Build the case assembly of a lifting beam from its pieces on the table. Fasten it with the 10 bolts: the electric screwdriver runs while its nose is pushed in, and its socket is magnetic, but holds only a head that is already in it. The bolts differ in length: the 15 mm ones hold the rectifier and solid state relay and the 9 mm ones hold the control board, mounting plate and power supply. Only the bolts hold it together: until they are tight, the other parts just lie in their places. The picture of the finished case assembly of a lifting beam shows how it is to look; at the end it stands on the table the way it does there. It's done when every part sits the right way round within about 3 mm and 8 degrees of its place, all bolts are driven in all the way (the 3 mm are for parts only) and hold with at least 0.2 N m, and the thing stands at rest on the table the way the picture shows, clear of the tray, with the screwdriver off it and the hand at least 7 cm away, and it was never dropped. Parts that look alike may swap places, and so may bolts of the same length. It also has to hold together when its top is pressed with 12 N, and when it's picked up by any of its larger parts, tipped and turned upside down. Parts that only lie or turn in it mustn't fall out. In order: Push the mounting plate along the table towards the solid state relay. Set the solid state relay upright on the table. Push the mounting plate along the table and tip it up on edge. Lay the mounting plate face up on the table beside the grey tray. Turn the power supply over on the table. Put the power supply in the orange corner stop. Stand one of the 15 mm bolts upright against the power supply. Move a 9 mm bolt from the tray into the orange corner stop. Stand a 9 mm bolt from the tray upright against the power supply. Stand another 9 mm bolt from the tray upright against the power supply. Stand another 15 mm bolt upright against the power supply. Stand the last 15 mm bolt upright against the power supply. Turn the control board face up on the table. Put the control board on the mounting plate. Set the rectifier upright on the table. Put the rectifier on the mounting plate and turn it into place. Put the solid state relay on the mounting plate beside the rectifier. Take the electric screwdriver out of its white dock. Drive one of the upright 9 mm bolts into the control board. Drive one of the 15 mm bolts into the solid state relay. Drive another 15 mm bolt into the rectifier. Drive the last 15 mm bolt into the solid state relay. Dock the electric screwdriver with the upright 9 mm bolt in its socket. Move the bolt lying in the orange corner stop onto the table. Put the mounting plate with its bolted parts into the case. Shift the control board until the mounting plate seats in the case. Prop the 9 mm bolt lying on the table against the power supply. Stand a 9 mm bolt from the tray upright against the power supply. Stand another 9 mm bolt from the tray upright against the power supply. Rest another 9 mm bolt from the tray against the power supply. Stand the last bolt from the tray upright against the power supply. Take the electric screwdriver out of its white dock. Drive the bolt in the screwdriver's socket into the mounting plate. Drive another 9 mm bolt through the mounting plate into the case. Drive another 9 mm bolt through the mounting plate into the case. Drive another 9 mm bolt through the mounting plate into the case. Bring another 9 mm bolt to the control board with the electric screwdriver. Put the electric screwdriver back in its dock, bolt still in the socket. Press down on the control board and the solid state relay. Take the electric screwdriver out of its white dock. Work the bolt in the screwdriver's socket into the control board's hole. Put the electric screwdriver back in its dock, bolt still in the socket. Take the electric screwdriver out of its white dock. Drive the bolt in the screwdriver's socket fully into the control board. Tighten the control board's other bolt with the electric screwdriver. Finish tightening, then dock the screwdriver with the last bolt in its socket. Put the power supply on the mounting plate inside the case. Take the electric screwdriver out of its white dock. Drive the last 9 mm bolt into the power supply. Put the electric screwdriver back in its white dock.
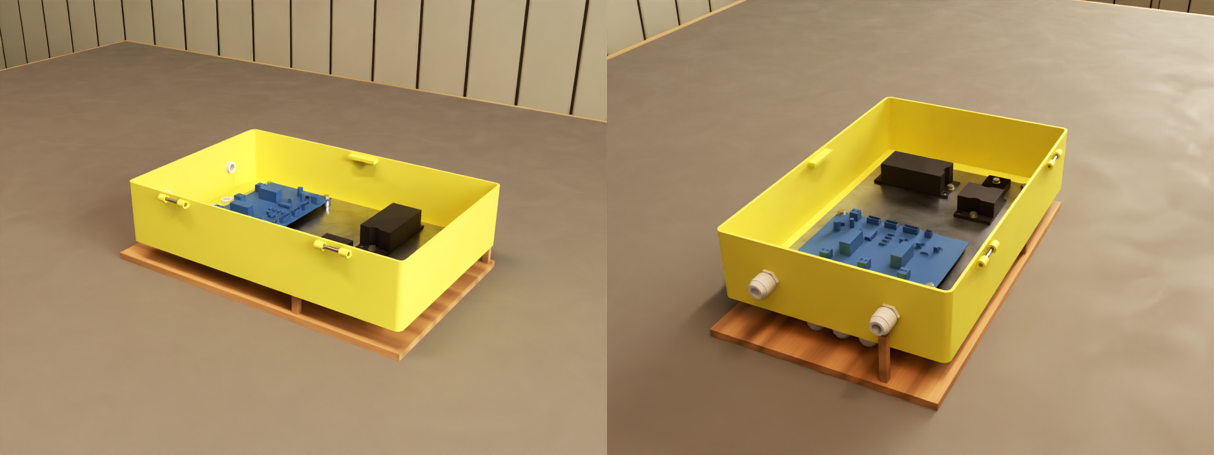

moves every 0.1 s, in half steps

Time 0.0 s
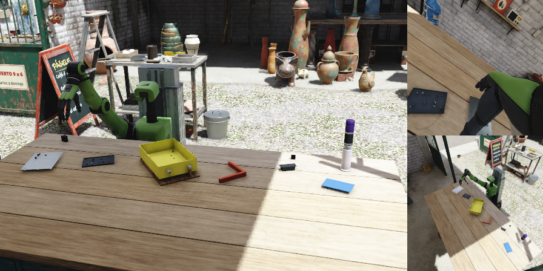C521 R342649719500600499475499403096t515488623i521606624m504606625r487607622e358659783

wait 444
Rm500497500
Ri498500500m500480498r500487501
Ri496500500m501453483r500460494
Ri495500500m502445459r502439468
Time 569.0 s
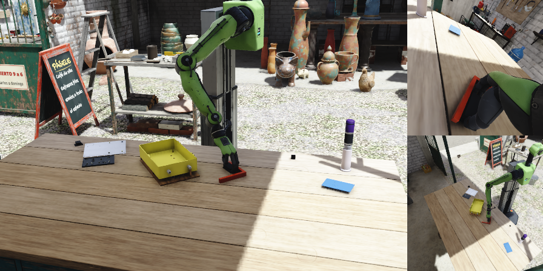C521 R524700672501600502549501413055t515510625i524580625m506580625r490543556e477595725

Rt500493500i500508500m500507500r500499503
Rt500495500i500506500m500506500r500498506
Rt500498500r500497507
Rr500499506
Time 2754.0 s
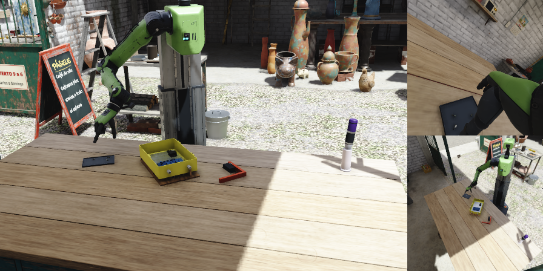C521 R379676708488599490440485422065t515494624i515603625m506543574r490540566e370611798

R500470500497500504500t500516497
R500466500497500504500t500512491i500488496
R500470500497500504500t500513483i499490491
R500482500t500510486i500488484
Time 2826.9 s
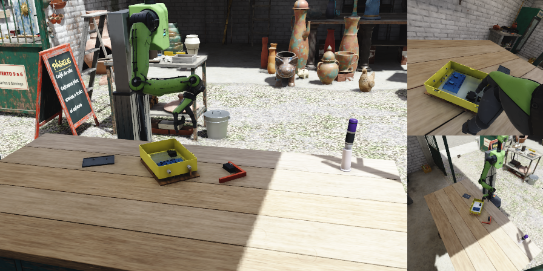C521 R471667710520595474409508459050t515502625i515591625m507543574r490540566e415625756

B426500499
B428500500
B431500500
B435500500
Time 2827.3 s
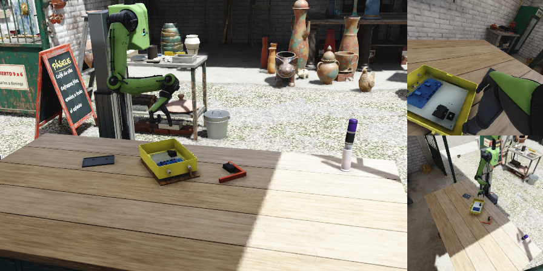C521 R442666718520594474409508459050t515502625i515591625m507543574r490540566e386625764

B441500500
B447500500
B453500500
B460500500
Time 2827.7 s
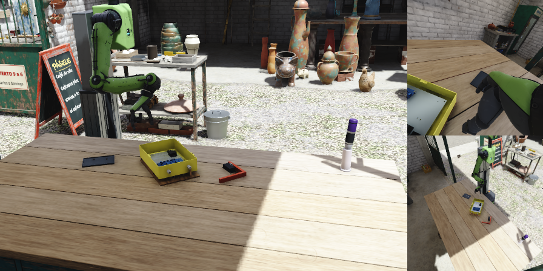C521 R420667724520594474409508459050t515502625i515591625m507543574r490540566e364625770

B468500500
B477500500
B486500500
B495500502
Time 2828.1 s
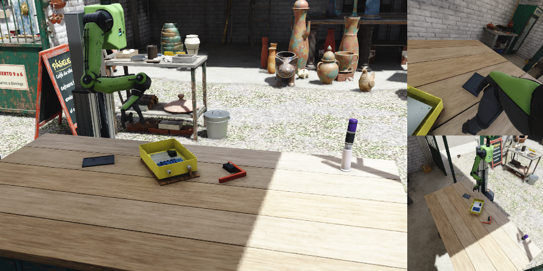C521 R410666727520594474409508459050t515502625i515591625m507543574r490540566e354625773

R510500502502498499500 B499500511
R521498508504494498500 B501500526
R534496515506492495500 B500500536
R532494516505492496500 B500500531
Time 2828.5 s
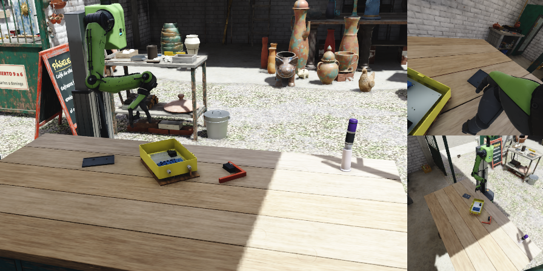C521 R422666733524595478414511451050t515502625i515591625m507543574r490540566e362625774

R509498505502498499500 B500500516
R480502490496504502500
R467506482495508503500
R473504486495508503500
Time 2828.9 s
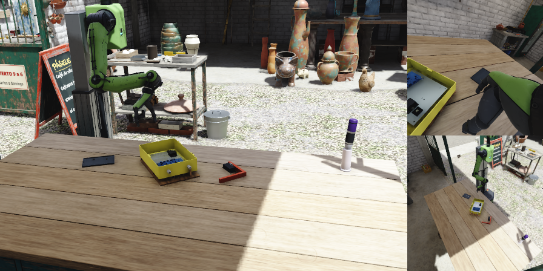C521 R424666734524595478414509449050t515502625i515591625m507543574r490540566e363625774

R486502493
hold
hold
hold
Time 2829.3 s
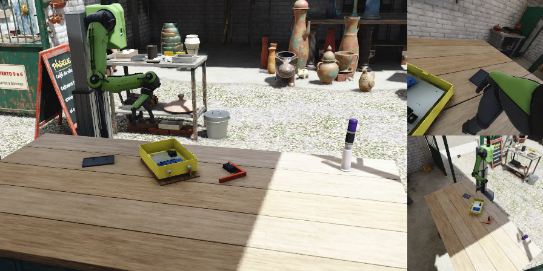C521 R423667733522594476413508451050t515502625i515591625m507543574r490540566e362625774

hold
hold
hold
hold
hold
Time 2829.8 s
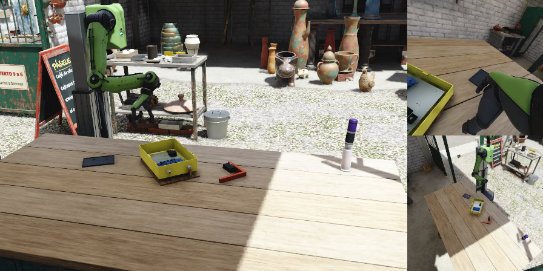C521 R422667733522594476413508451050t515502625i515591625m507543574r490540566e362625774

hold
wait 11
R491510495499496503500
R478526486498490505500
R461542474498484510500
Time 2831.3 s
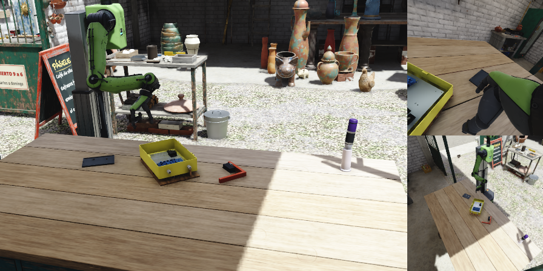C521 R420669732521595476415506448050t515502625i515591625m507543574r490540566e360625773

R452552463499476512500
R446558455497470512500
R443556450497466512500
R444548447496464511500
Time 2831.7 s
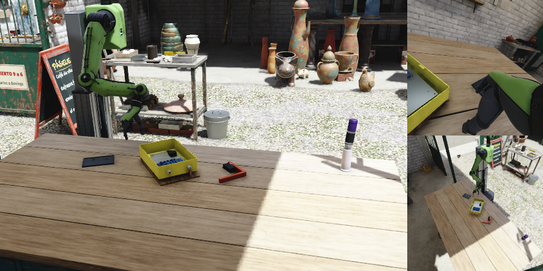C521 R410681723517596479426498432050t515502625i515591625m507543574r490540566e350622771

R449540449495464509500
R455532452495462509500
R461526454497462508500
R465520459496462506500
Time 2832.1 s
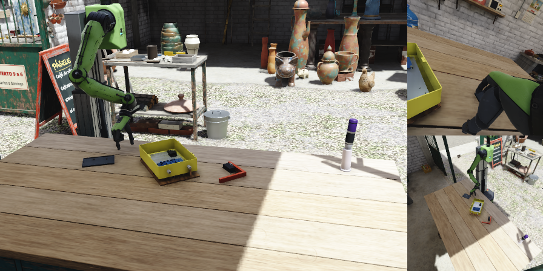C521 R400688712517597481448492415050t515502625i515591625m507543574r490540566e340617767

R469516464498462505500
R474510468498462505500
R477508471498462505500
R480506476499462503500
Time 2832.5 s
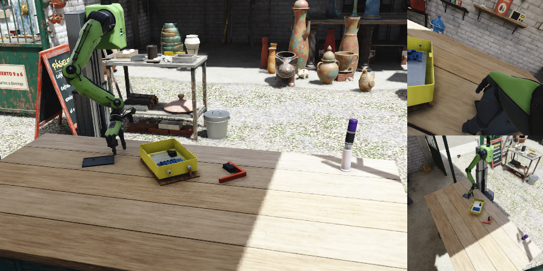C521 R395691706518597484473489404050t515502625i515591625m507543574r490540566e333610763

R483504479499462503500
R484502485500462504500
R486504489500462504500
R486504493500462504500
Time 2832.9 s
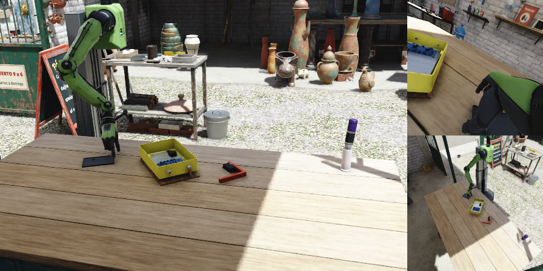C521 R392692703519598489500488401050t515502625i515591625m507543574r490540566e329604760

R487502495502462504500
R487502500502462504500
R485504505502462504500
R480504509504462505500
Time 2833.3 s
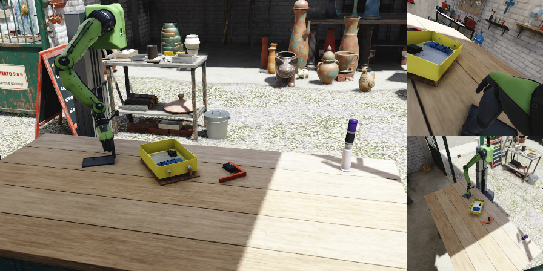C521 R389693703518598495528490404050t515502625i515591625m507543574r490540566e326599758

R478504515504462505500
R475506518504464505500
R471506523506464504500
R467506524506464504500
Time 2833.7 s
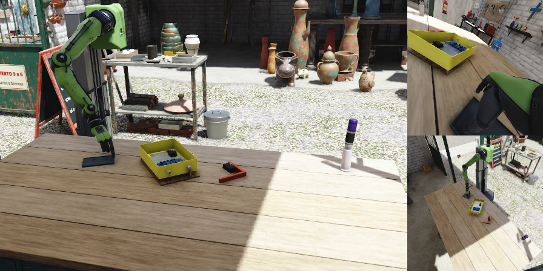C521 R383694707515599503552494415050t515502625i515591625m507543574r490540566e323594756

R465506525505466502500
R465506525505472502500
R467506524505476502500
R472504520504482503500
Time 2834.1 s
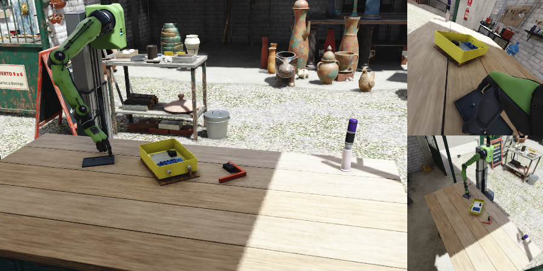C521 R376696712512599509570498428050t515502625i515591625m507543574r490540566e321592756

R478502515503486501500
R485504511
R493508508500496500500
R495506504
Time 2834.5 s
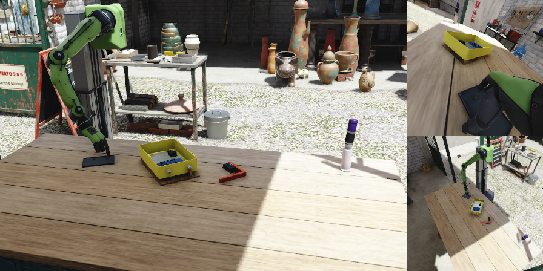C521 R373697714511599511574499433050t515502625i515591625m507543574r490540566e320592757

R498502501
R500500500500500500500
hold
hold
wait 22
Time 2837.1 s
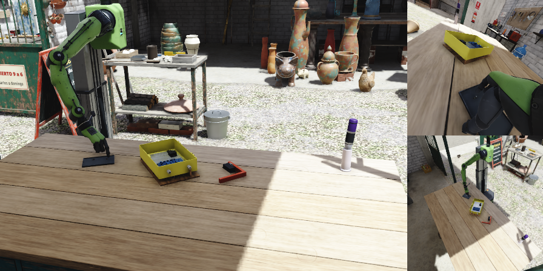C521 R372697714511599511574499433050t515502625i515591625m507543574r490540566e320592757

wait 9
R501500502499500503500
R503502505495502509500
R506502508491504513500
R509502509491508513500
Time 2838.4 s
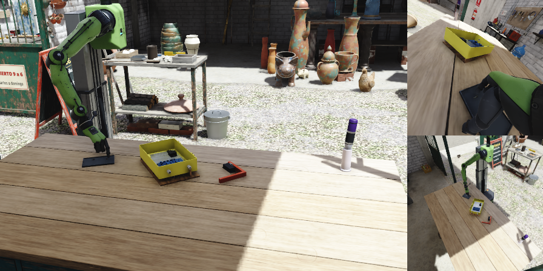C521 R373698715506600507573500432050t515502625i515591625m507543574r490540566e319591757

R507504510492514511500
R504504509494516510500
R504502509493514508500
R503504505
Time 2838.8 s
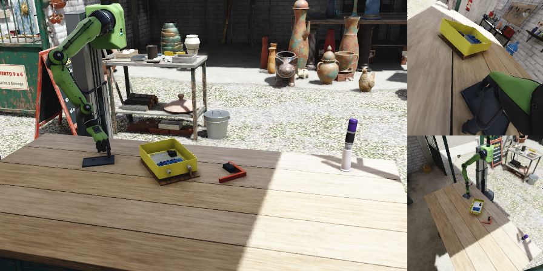C521 R374698716500600502566501425050t515502625i515591625m507543574r490540566e319592757

R501508502
R500510500
R500508500
hold
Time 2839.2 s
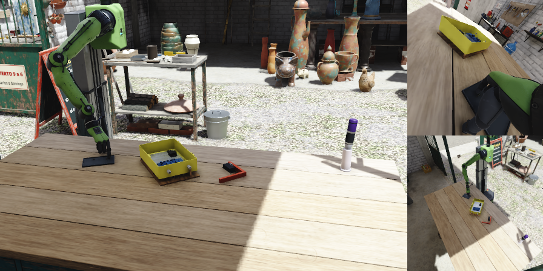C521 R374700717500600501566501425050t515502625i515591625m507543574r490540566e319594759

R500500500500500500500
hold
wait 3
R497500499
R492500497
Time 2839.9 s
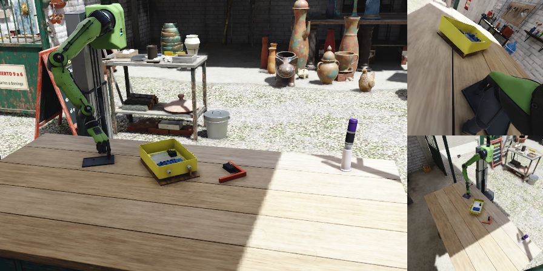C521 R373700716500600501566501425050t515502625i515591625m507543574r490540566e319594759

R488500494
R488498494500498500500
R489498496
R490498498501498502500
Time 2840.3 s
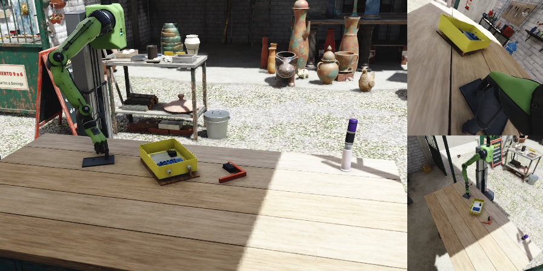C521 R371700715499600501566502425050t515502625i515591625m507543574r490540566e319593759

R490498498501498502500
R489498501501496502500
R494496501503502501500
R499494503503510501500
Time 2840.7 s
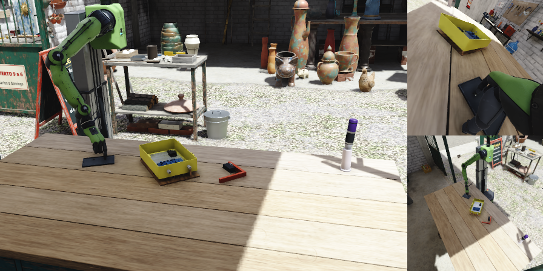C521 R369699715498600502566503425050t515502625i515591625m507543574r490540566e318592758

R507488506501520502500
R511480508499530503500
R510482506498526501500
hold
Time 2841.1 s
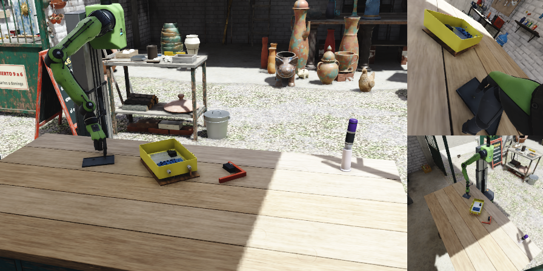C521 R371697716498600502553503416050t515502625i515591625m507543574r490540566e319589756

hold
hold
hold
Ri500499500
R501500497503496496500t500502498i500497497
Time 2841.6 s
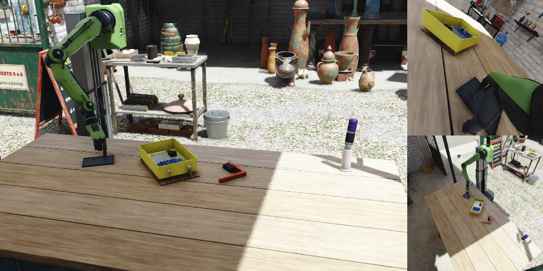C521 R371697716498600502553503415050t515502625i515591625m507543574r490540566e319589756

R499500489506490493500t500506499i500495501
R497502484506484493500t500516500i501484498m500500498r500500498
R497504484505482491500t501529498i502472494m500500497r500500497
R497504484506482488500t503539493i504463487m500500497r500500497
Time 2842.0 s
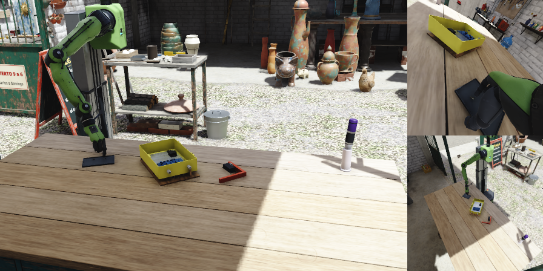C521 R371697714502600506561503421025t515518624i516572623m507543572r490540564e319589756

R497504484503484488500t503530492i504476490m500500497r500500497
R497504484503486488500t502516494i502491495m500500497r500500497
R499504485500488487500t503510486i504492479m500500497r500500497
R498502487500492491500t502509474m500500497r500501497
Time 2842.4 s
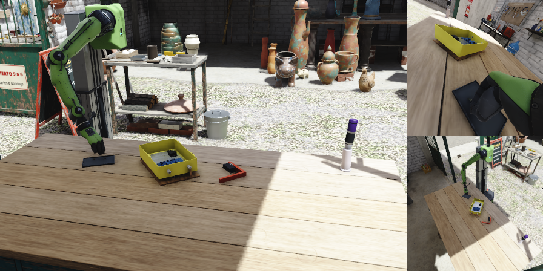C521 R371698711511599509569499428000t518543617i519553611m507543568r490540561e320593757

R500502496500496496500t502508475i503492484m500500497r500501497
Rt498495496i499503505m500500506r500499506
R500500500t497493503i497510511r500499506
Rt498495503r500499506
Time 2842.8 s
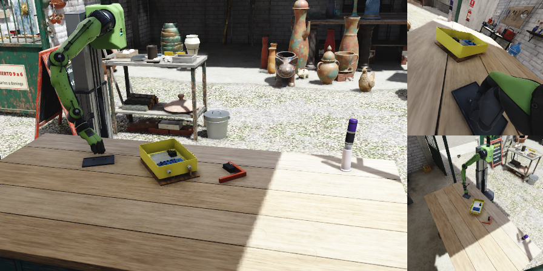C521 R371698710513599509570497429000t518537606i519554606m507543572r490540564e320594758

Rt500497500i499506502r500501503
Rm499501501
hold
hold
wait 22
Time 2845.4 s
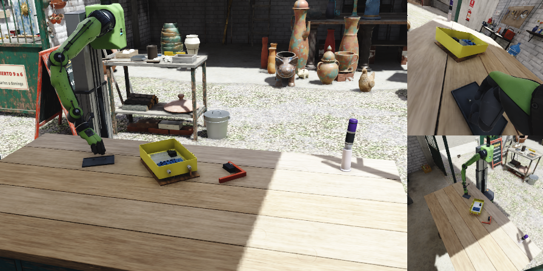C521 R370698710513599509570498429003t518534606i518560608m506544574r490541567e320594758

R500496500
R500488500503500501500
R500480500504498503500
R500474500506498504500
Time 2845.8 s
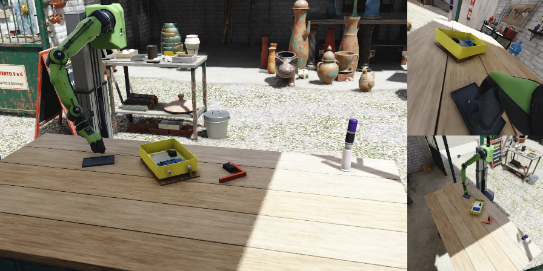C521 R370695710511599511571500429003t518534606i518560608m506544574r490541567e320591756

R500472500507498506500
R501472502509498505500
R501480502506498504500
hold
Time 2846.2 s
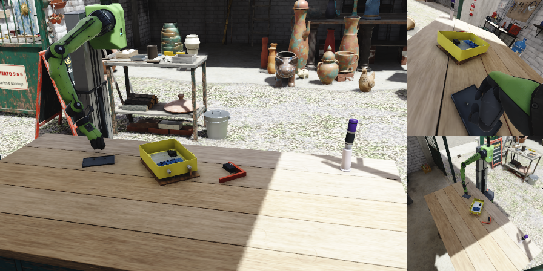C521 R370691710508598516572506430003t518534606i518560608m506544574r490541567e322583752

hold
hold
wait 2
R504498503 B500500506
R515496504500498500500 B500500515
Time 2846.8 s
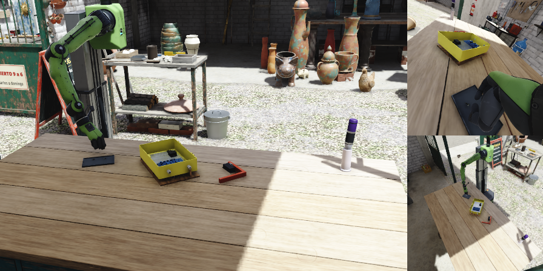C521 R372690711508598516572506431003t518534606i518560608m506544574r490541567e323583751

R528492509497496499500 B500500520
R524494509 B500500514
R501500502
R478504495501502502500
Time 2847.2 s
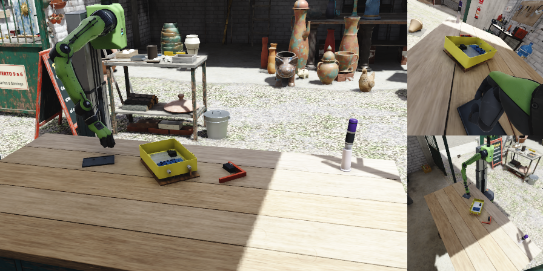C521 R380690712507599516576505435003t518534606i518560608m506544574r490541567e328582750

R474504492503504501500
R484502494
R495502498
hold
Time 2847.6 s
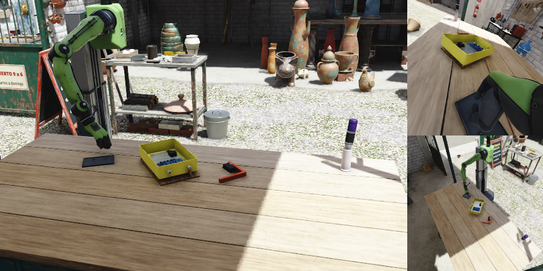C521 R377690711507598517574506434003t518534606i518560608m506544574r490541567e327583750

hold
hold
hold
hold
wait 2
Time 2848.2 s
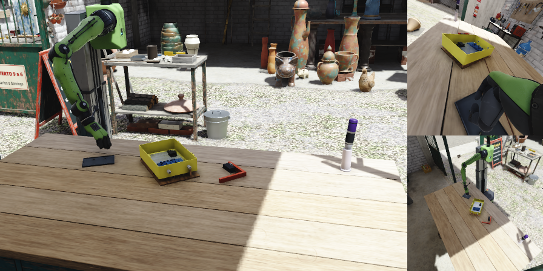C521 R377690711507598516574506433003t518534606i518560608m506544574r490541567e327583750

hold
R496500497500504500500
R489504490500510500500
R481510487498516501500
